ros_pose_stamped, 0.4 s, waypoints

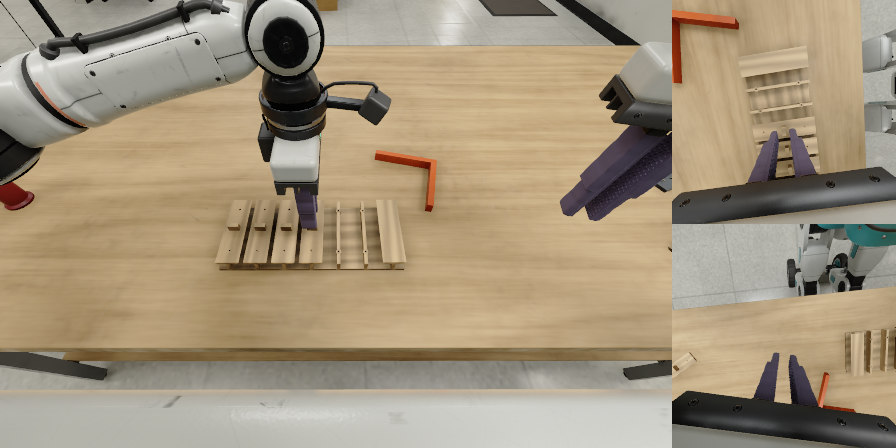R 354 -306 161, 0 1 -100, 25 97 1, 18. L 410 42 71, 0 0 -100, -100 0 0, 21. Base. Camera 143 0 421, 58 0 -82, 0 -100 0
right_pose: {position: {x: 0.3544, y: -0.3059, z: 0.1605}, orientation: {x: -0.125, y: -0.992, z: -0.003, w: 0.001}}
right_gripper: {position: 0.0181}
left_pose: {position: {x: 0.4097, y: 0.0423, z: 0.0713}, orientation: {x: -0.706, y: 0.708, z: -0.002, w: 0.000}}
left_gripper: {position: 0.0208}
base: {forward: 0.0000, left: 0.0000, turn_left: 0.000}

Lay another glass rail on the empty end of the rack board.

right_pose: {position: {x: 0.3657, y: -0.3862, z: 0.1459}, orientation: {x: -0.393, y: -0.920, z: -0.001, w: 0.001}}
right_gripper: {position: 0.0291}
left_pose: {position: {x: 0.3937, y: 0.1016, z: 0.1195}, orientation: {x: -0.706, y: 0.708, z: -0.001, w: 0.000}}
base: {forward: -0.0001, left: 0.0000, turn_left: 0.000}
